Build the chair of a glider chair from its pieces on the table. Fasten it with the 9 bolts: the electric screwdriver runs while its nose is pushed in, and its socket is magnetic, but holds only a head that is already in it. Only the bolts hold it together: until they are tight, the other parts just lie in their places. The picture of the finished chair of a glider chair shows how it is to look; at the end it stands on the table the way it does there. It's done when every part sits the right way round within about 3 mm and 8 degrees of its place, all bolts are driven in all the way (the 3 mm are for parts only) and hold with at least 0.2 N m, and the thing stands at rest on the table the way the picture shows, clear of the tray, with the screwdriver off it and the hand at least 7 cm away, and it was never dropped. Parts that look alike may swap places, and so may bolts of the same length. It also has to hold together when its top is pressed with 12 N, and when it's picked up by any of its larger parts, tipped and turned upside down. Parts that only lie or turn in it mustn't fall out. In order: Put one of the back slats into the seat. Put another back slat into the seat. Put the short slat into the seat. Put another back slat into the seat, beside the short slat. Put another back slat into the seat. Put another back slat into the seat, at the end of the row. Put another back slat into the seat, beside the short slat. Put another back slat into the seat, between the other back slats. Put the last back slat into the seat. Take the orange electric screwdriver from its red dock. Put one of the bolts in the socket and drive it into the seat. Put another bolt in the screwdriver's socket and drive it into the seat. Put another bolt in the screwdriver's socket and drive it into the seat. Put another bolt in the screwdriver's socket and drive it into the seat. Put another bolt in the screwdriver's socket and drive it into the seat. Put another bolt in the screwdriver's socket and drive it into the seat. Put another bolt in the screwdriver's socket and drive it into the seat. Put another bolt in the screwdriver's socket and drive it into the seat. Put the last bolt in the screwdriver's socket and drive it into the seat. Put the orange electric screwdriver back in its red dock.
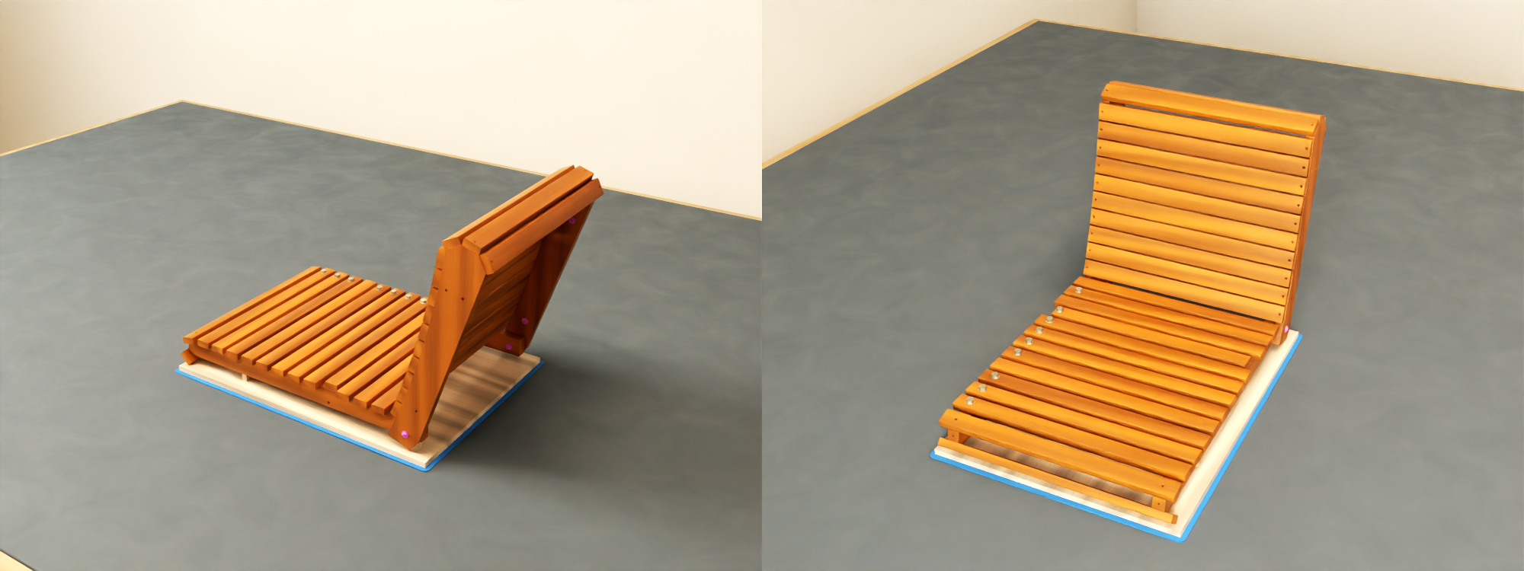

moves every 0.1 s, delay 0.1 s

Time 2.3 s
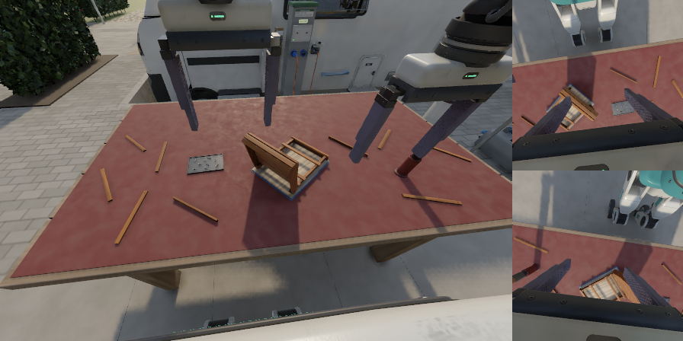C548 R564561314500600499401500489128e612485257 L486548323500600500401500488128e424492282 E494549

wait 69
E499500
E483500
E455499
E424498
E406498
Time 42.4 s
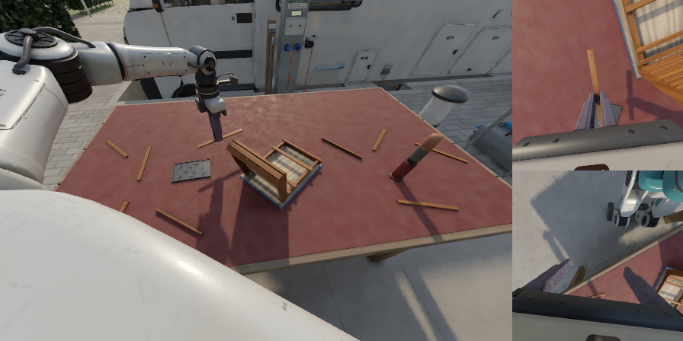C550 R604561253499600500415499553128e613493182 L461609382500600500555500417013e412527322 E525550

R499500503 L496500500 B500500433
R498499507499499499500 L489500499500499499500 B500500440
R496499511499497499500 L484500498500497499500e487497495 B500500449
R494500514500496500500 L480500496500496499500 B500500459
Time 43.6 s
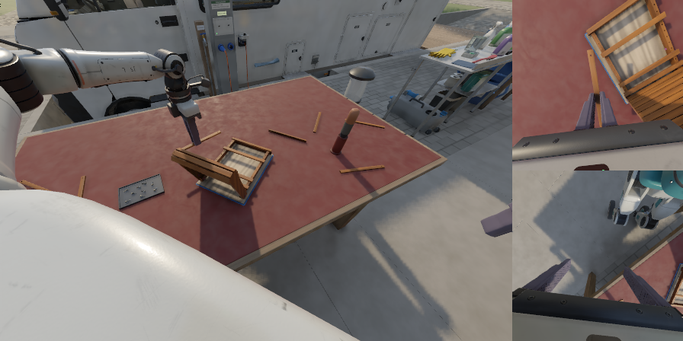C550 R598562268499600499409500542128e609485194 L440610377500600500565500424013e399527316 E525550

hold
hold
hold
hold
L500500500
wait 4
L503501500500503500500
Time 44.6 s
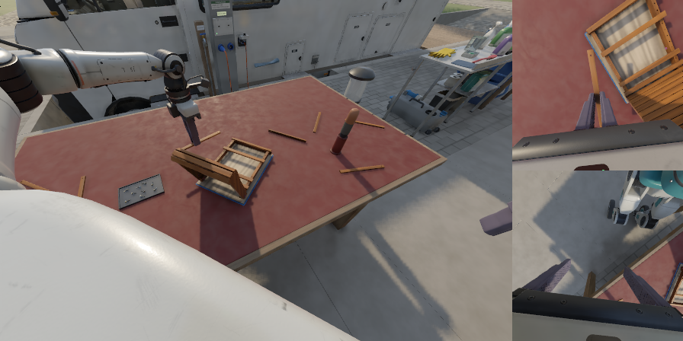C550 R598562268499600499409500542128e609485194 L440610377500600500565500424013e398527316 E525550

L508501500500507500500
L518501500500514500500
L528501500500521500500
L536503499500527500500
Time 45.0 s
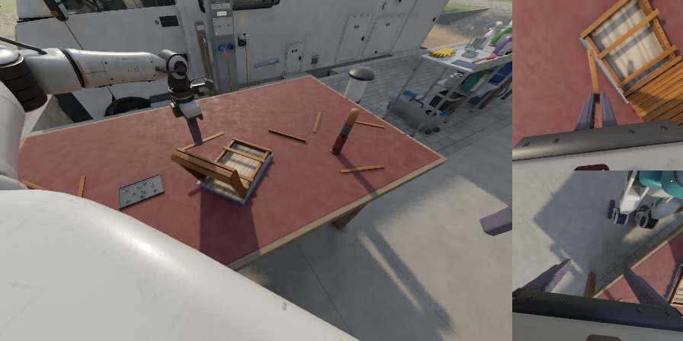C550 R598562268499600499409500542128e609485194 L444610377500600500556500417013e400527318 E525550

L540504499500532500500
L541504499500534499500
L541505499500534499500
L539507499501533499500
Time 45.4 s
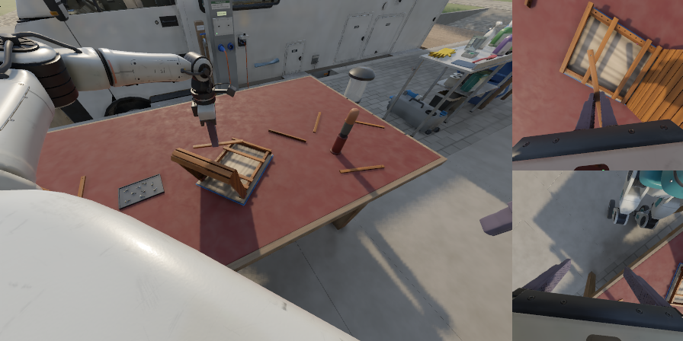C550 R598562268499600499409500542128e609485194 L460612377500600499513499401013e411528323 E525550

L536510499501531500500e527502509
L528513500501526500500
L520514499500519500500
L511511500500511499500
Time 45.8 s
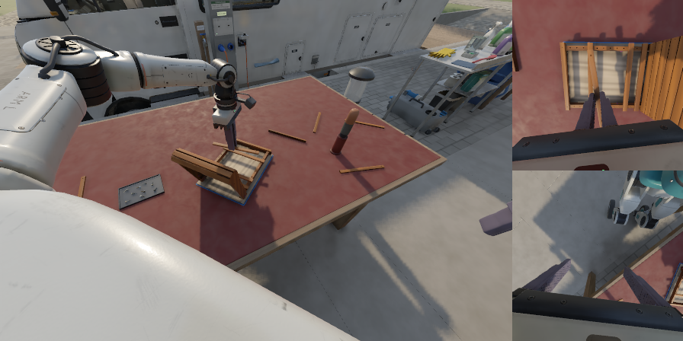C550 R598562268499600499409500542128e609485194 L476617376500600500465500407013e424531327 E525550

L505507500500505499500
L501503500
L500501500
hold
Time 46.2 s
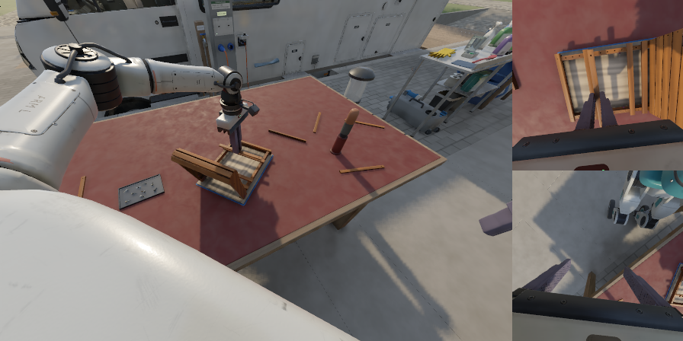C550 R598562268499600499409500542128e609485194 L479619376500600500458500409013e425532328 E525550

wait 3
L500500500500501501500
hold
L500500500500500500500
hold
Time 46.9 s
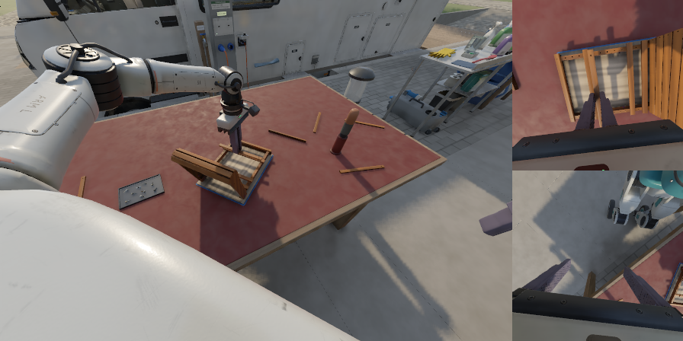C550 R598562268499600499409500542128e609485194 L479620376500600500457500410013e425532328 E525550

hold
hold
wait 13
L501502499
L502504498
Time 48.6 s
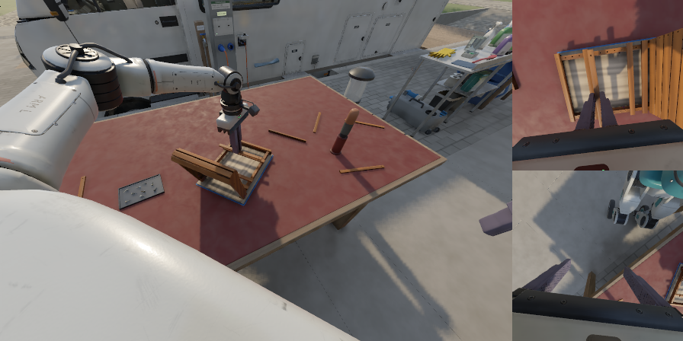C550 R598562268499600499409500542128e609485194 L479620376500600500458500409013e425532328 E525550

L502507496
L502510496
L502511497
L502509499500501500500
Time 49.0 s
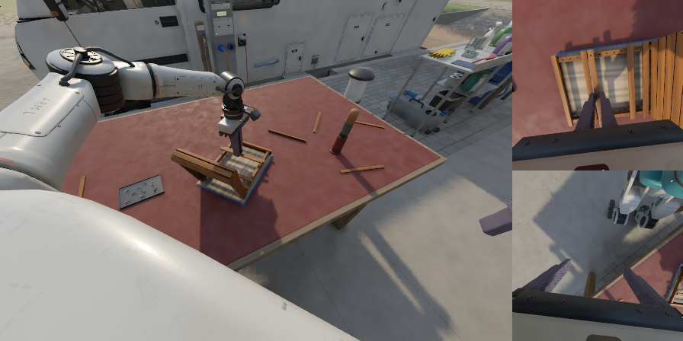C550 R598562268499600499409500542128e609485194 L480623375500600500457500409013e425533328 E525550

L501506500
L500504500
L500502500
L500502500
hold
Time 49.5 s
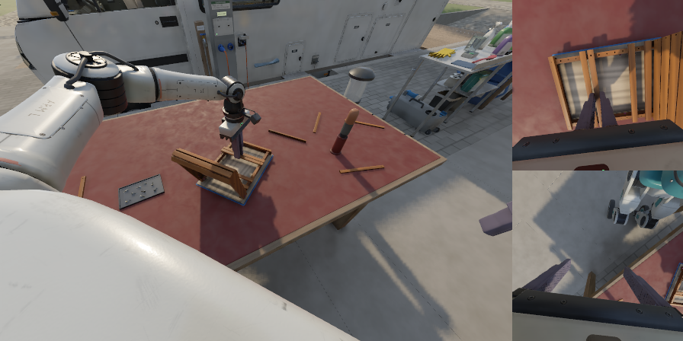C550 R598562268499600499409500542128e609485194 L480625375500600500457500410013e426534328 E525550

hold
hold
hold
hold
hold
L500501500
hold
L500500500
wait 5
L500500500500500500515
L500500500500500500505
hold
hold
hold
hold
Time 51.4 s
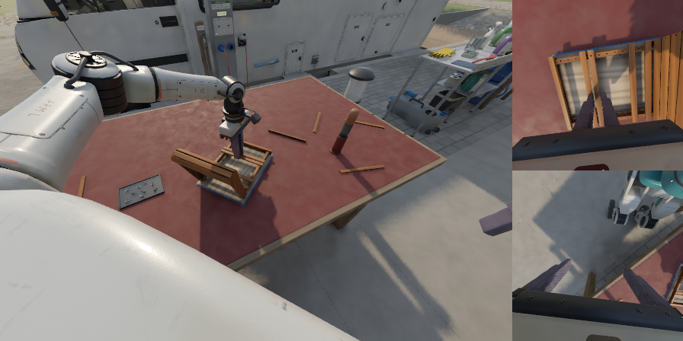C550 R598562268499600499409500542128e609485194 L480625375500600500457500410018e426534328 E525550

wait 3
L500498500
L498495500500500500509
L495490502
L493488504500500500515
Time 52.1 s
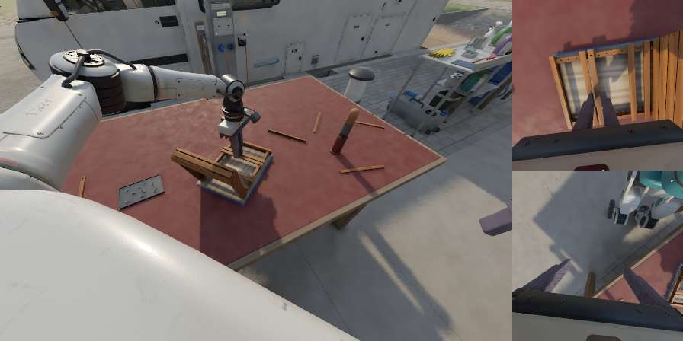C550 R598562268499600499409500542128e609485194 L479624375500600500457500410018e425534328 E525550

L493489504
L495493503
L497497501
hold
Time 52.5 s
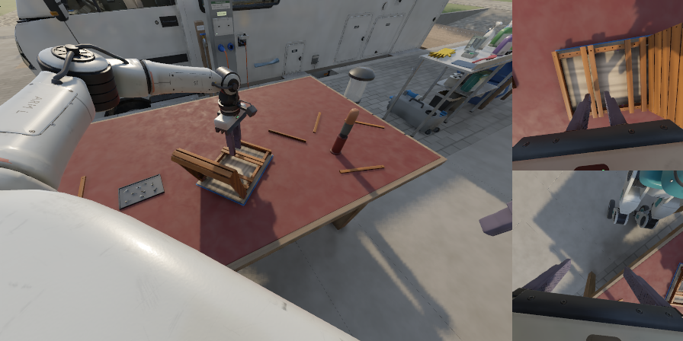C550 R598562268499600499409500542128e609485194 L477620376500600500457500410033e423532327 E525550

hold
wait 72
E506500
E523500
E539500
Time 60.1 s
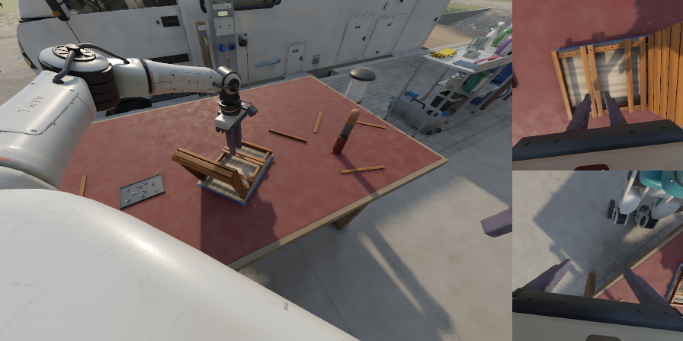C550 R598562267499600499410500543128e609485193 L478620376500600500456500410033e424532328 E526550

E541500
hold
hold
hold
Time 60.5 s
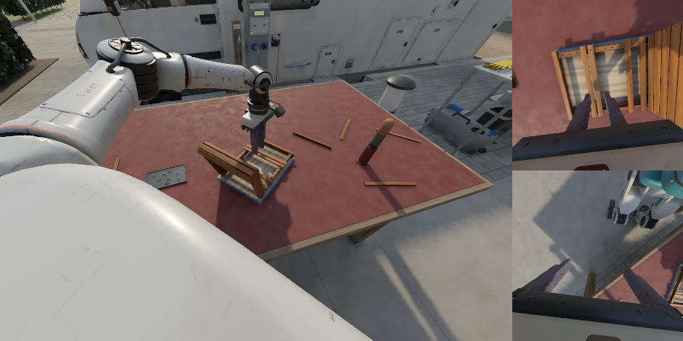C550 R603562251499600499417500556128e602485176 L500620378500600500443500418033e440532338 E534550

hold
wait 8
L499498500500499500500
L497494499500496500500
L493488498500493500504
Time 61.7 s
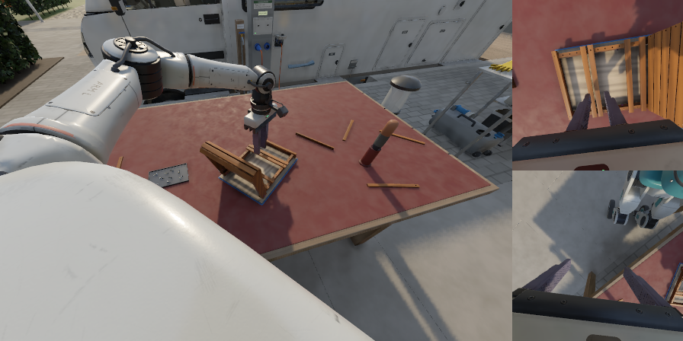C550 R603562250499600499418500557128e601485175 L501619378500600500442500418033e440532339 E535550

L484483497500488500500
L474480496500482500503
L463480494500478500500
L456483493500477500500
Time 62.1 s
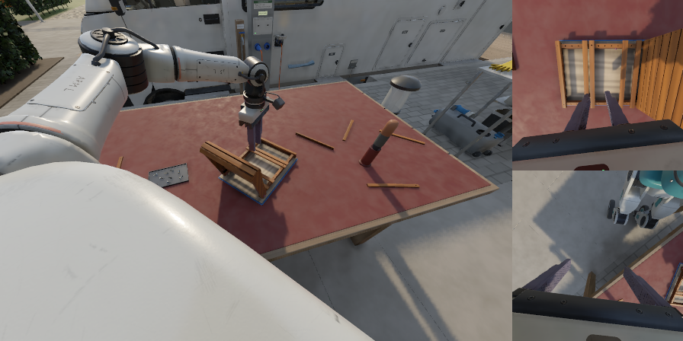C550 R603562250499600499418500557128e601485176 L495613376500600500458500409037e432528337 E535550

L451490492499476500500
L450496492499476500504
L450498492500476500500
L450499492500476501505
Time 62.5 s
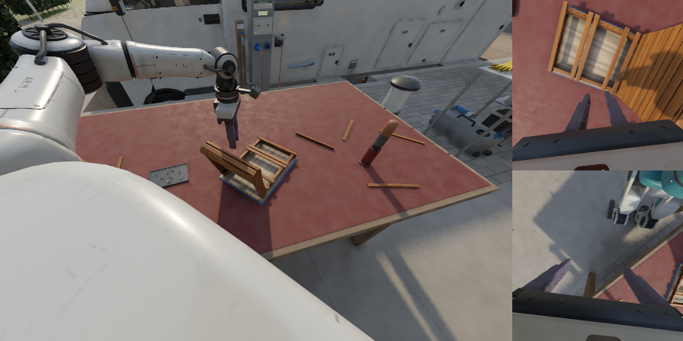C550 R603562250499600499418500557128e601485175 L472608372501600501497501400036e408528329 E535550

L450502491499476501500
L450504491499476500500
L450505491500476500500
L450505491500476500503
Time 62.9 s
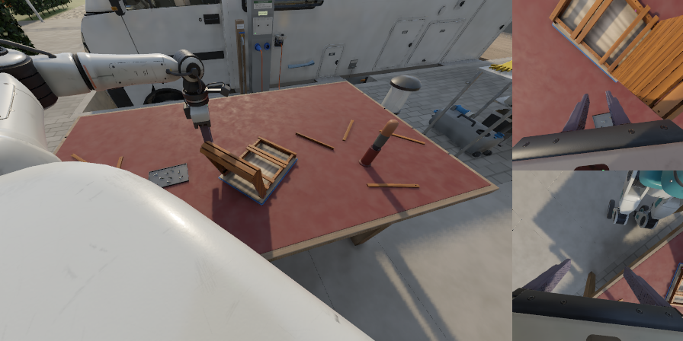C550 R603562250499600499418500557128e601485175 L453608369500600500529500404041e395531320 E535550

L450506491499476501500
L450506491499476501500
L450508491500476501500e478515469
L450508491500476500500
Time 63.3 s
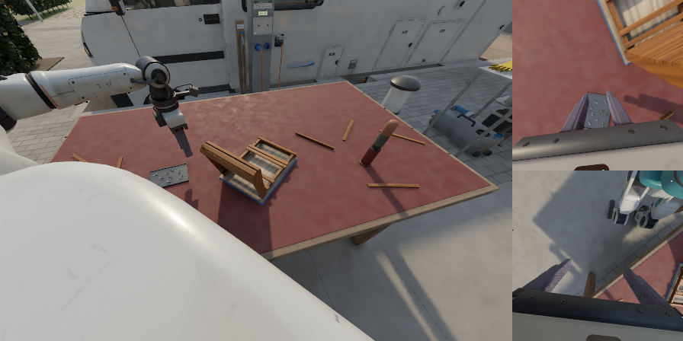C550 R603562250499600499418500557128e601485175 L428611365500600500565500424044e380538304 E535550

L450508491500476500500
L450508492500476501500e487512472
L450508492500476501500
L451508493500476500500
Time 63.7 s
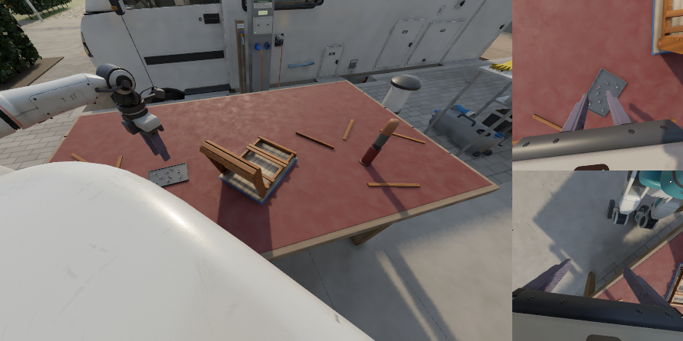C550 R603562250499600500418500557128e601485175 L409614361500600501586500449044e375542294 E535550

L451509493499476500500
L452510493500477501500e495508483
L451512493500477501500
L451513492500476501500
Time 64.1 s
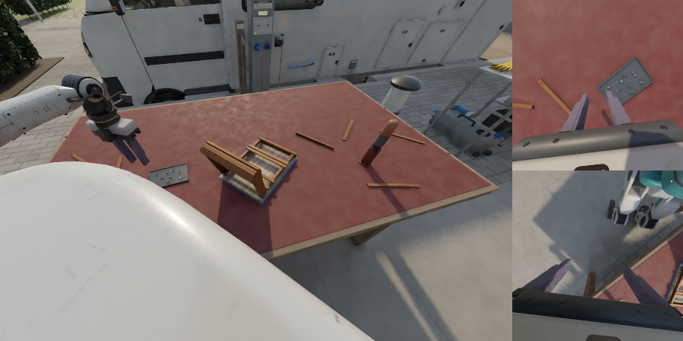C550 R603562250499600499418500557128e601485175 L388618358500600500598500483044e372545285 E535550

L453514493500476501500
L458515494500479501500e500505495
L466514495500483501500
L475511497501488501500
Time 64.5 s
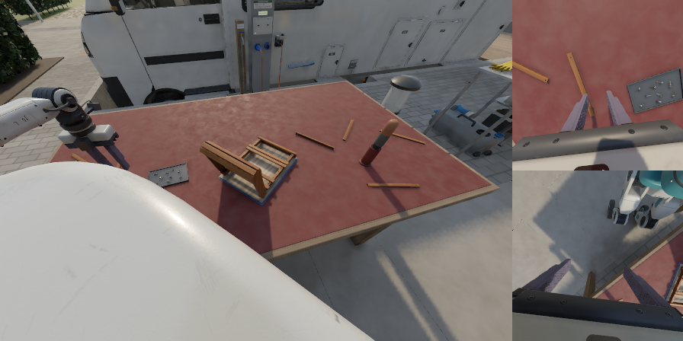C550 R603562250499600500418500557128e601485175 L367624355500600499598500518044e371548281 E535550

L486508498500493501500
L494505499500497500500
hold
hold
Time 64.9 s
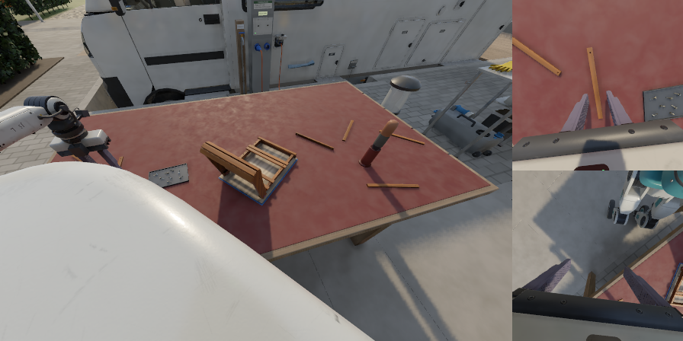C550 R603563250499600499418500557128e601485176 L360628354500600500595500530044e371548281 E535550

hold
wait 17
L500500500500500500494
L500502501
L499505502500500500484
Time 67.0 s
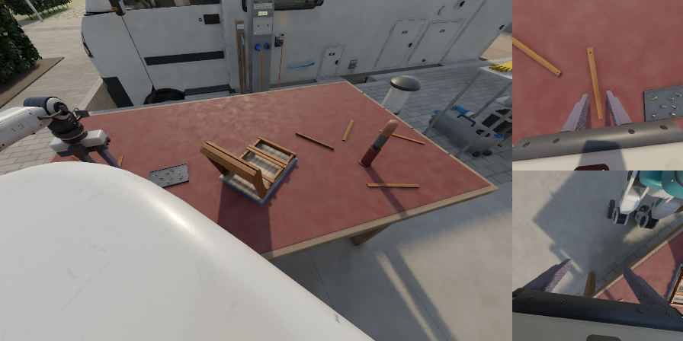C550 R603562250499600499418500557128e601485176 L360628354500600500596500530044e371548281 E535550

L498509503
L497511505500500500483
L498510504
L499507501
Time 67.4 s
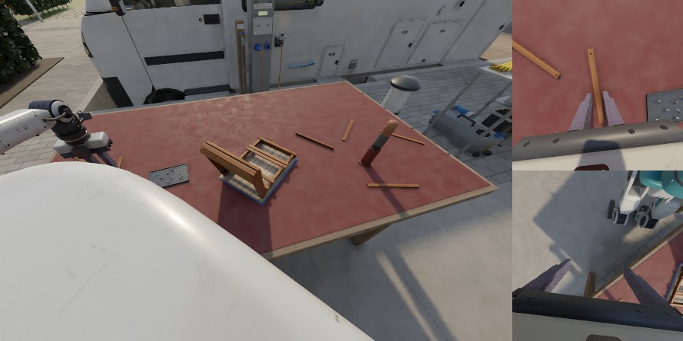C550 R603562250499600499418500557128e601485176 L359632355500600499595500530027e372548284 E535550

L500504500
hold
hold
hold
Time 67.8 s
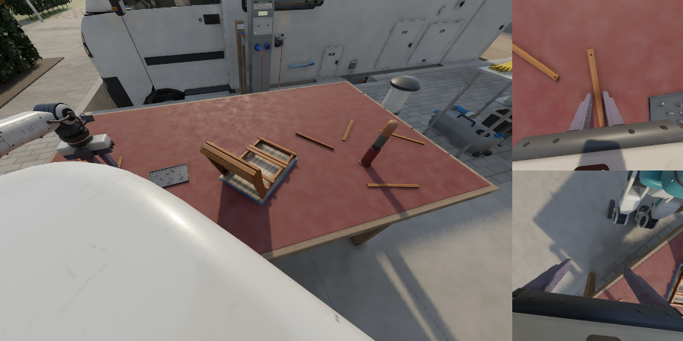C550 R603562250499600499418500557128e601485175 L359634355500600500596500530027e372548284 E535550

hold
hold
L500500499500500500483
hold
L500500500
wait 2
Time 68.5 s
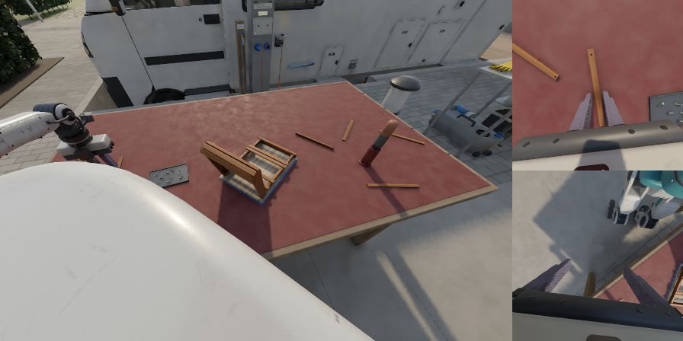C550 R603562250499600499418500557128e601485176 L359634355500600500595501530023e372548284 E535550

hold
hold
L500500500500500500497
L500500500500500500505
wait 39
L500499500
L500498500
L502494500500501500500e499503497
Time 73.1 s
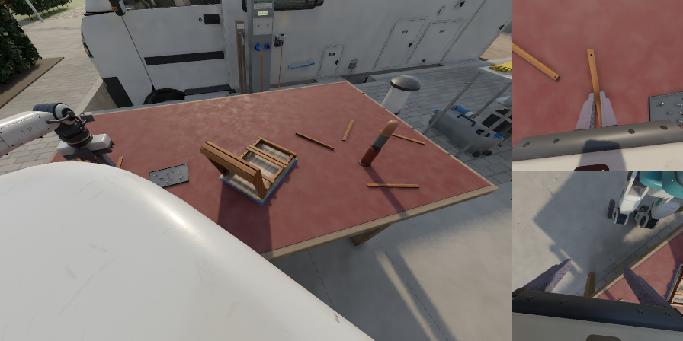C550 R603562250499600499418500557128e601485176 L359633355500600500596500530013e372548284 E535550

L505488501500504500500
L512482502500508500500
L523477504500514500500
L533477506500518500500
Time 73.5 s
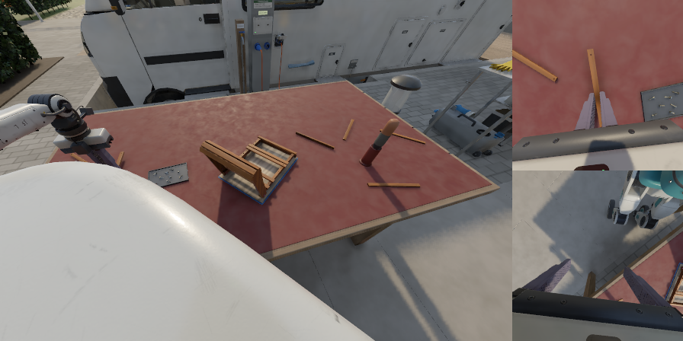C550 R603561250499600499418500557128e601485175 L363626356500600500598500521013e372547282 E535550

L541480508499520500500
L546484509499522500500e503497510
L548487509500523499500
L548489509500523499500
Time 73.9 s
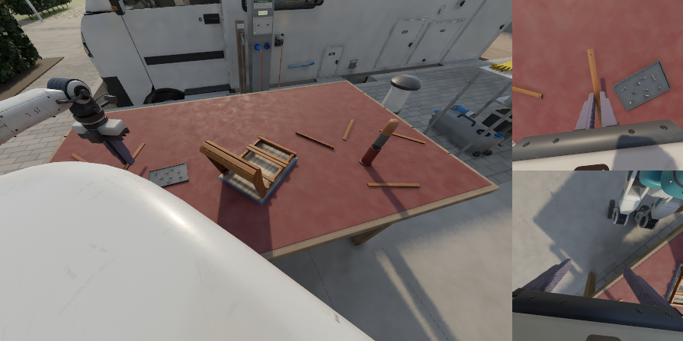C550 R603562250499600499418500557128e601485175 L381618360499600500599501489013e372545285 E535550

L548490509499522499500
L549491509500522499500
L549492508500523500500
L549493508500523500500
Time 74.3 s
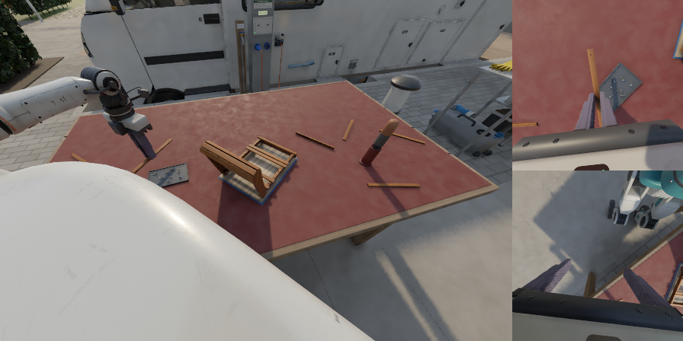C550 R603562250499600499418500557128e601485175 L402614364499600500590501457013e375542292 E535550

L550494508500522499500
L550496508500522499500
L549496508500522499500
L549495508500522500500
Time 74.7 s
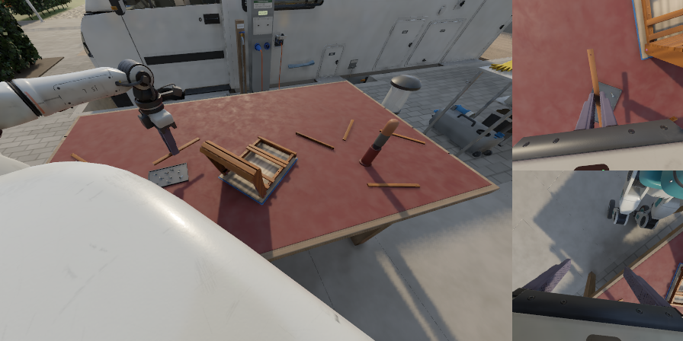C550 R603562250499600499418500557128e601485175 L427612368499600500567500426013e383536307 E535550

L550495509500522499500e525485530
L550496510500523499500
L550497510500523499500
L551497510500522500500e534487528
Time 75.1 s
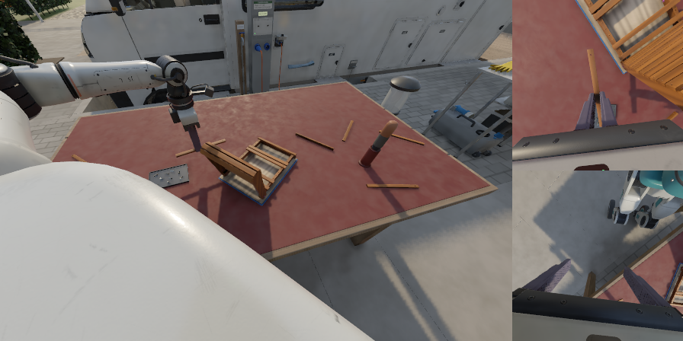C550 R603563250499600499418500557128e602485176 L448611372500600500538500407013e395532320 E535550

Re499503500 L550497510500522500500
L550499509501522499500e538490523
L549501508501522499500
L550499509501522499500
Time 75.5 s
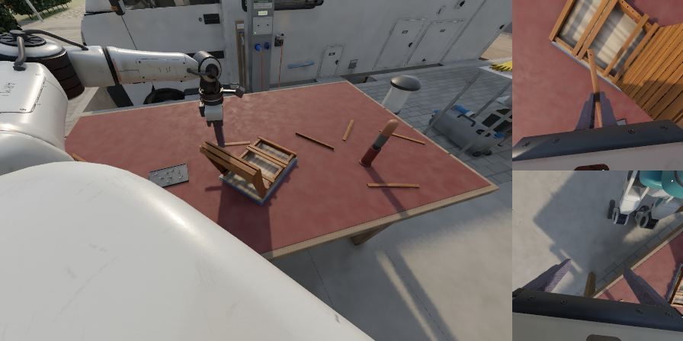C550 R603562250499600500418500557128e601485175 L470610376500600500505500400013e412527331 E535550

L549504508500523500500
L549505510500523500500
L549506509500522499500
L547508508501522499500
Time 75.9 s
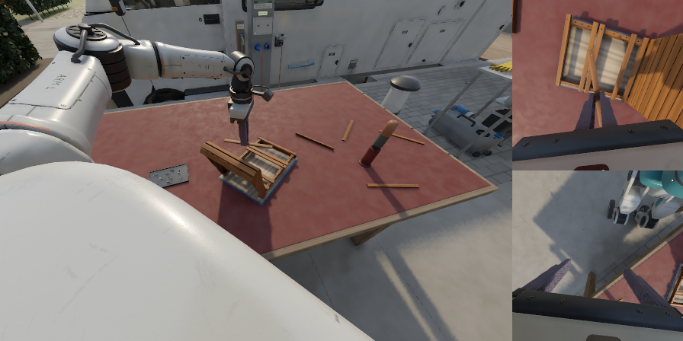C550 R603563250499600499418500557128e601485176 L489612379500600499475499403013e427527336 E535550

L543513507501521499500
L535518506501519500500
L525519505501515500500
L516515504501509499500
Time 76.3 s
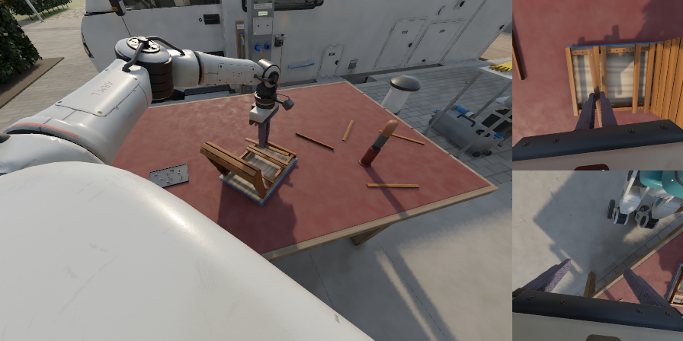C550 R603563250499600499418500557128e601485176 L506618382500600500447499415013e446532339 E535550

L507509502501504499500
L502504501
L500501500
hold
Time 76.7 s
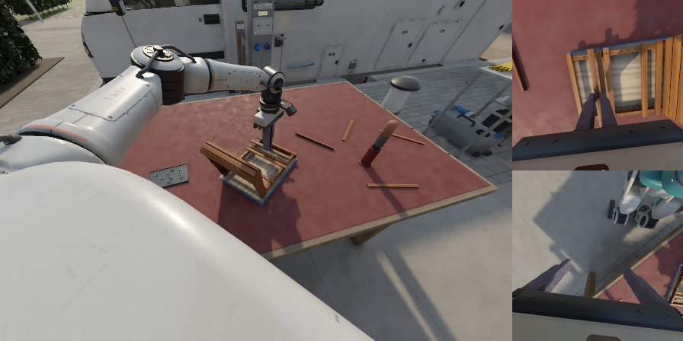C550 R603563250499600499418500557128e601485176 L509622383500600500443501418013e451535339 E535550

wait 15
L500501500
L500503500
L500506501
L501507501500501500500
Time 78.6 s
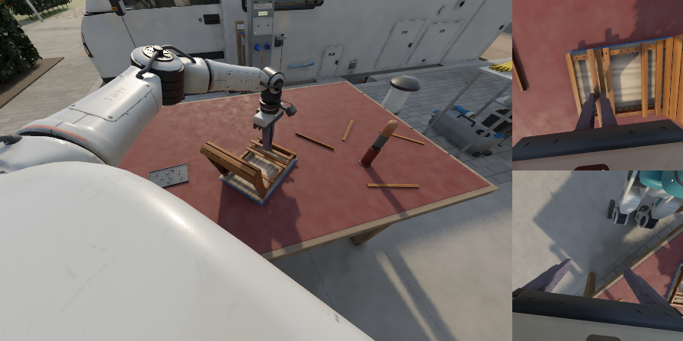C550 R603563250499600499418500557128e602485176 L509622383500600500443501418013e451535339 E535550

L501507500
L500505500
hold
hold
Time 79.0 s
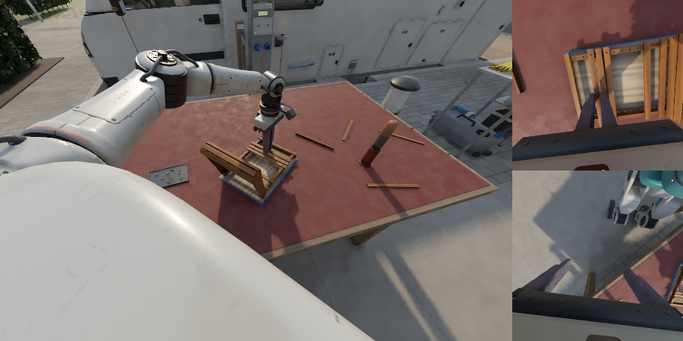C550 R603563250499600499418500557128e601485176 L509625383500600500442500419013e452537339 E535550

hold
L500500500
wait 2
L500500500500500501514
L500500500500500501505
L500500500500500500500
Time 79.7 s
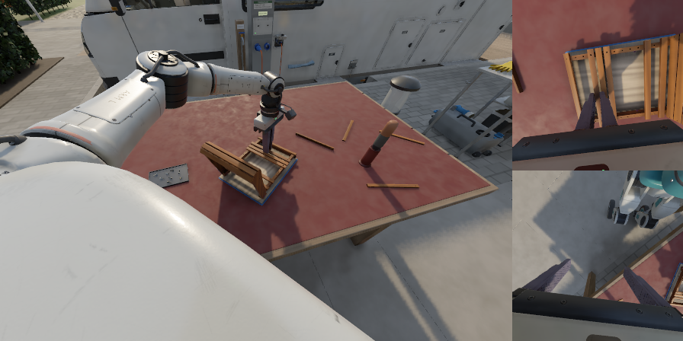C550 R603563250499600499418500557128e602485176 L509625383500600500442500419013e452537339 E535550

hold
hold
hold
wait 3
L500498500
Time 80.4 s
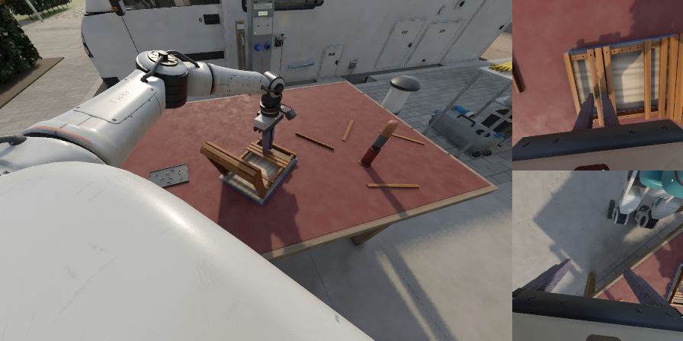C550 R603563250499600499418500557128e602485176 L509625383500600500442500419018e452537339 E535550

L499496501500500500509
L497492503
L494488504500500500515
L494488504
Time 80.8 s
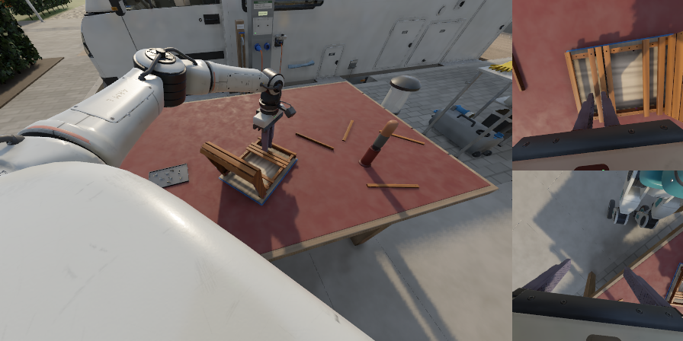C550 R603563250499600499418500557128e601485176 L508622384500600501442500418018e451535339 E535550

L495492503
L497496502
hold
hold
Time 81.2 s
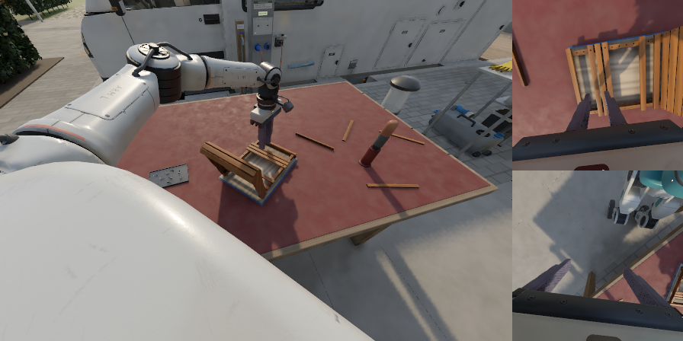C550 R603563250499600499418500557128e602485176 L507620385500600501442500419033e449534339 E535550

L500500500
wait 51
L497498500
L493496499500499500504
L484493498500498500500e483491500
L473491496500497500503
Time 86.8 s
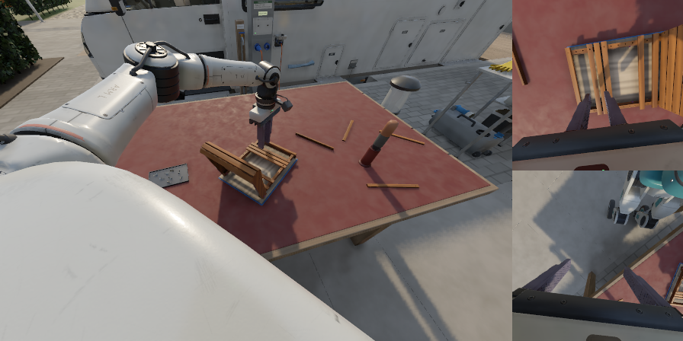C550 R603563250499600499418500557128e601485176 L504618384500600501443500418033e446532339 E535550

L462491495500496500500
L453494493499496500503
L450495492499496500500
L449496493499496500503
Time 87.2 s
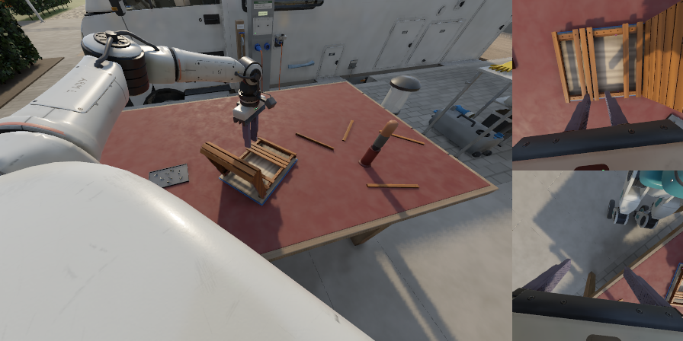C550 R603563250499600499418500557128e602485176 L490616382500600501447500415036e432530337 E535550

L449498493499496500500
L448499493500496501505
L448500493500495501500
L448500494499495500500
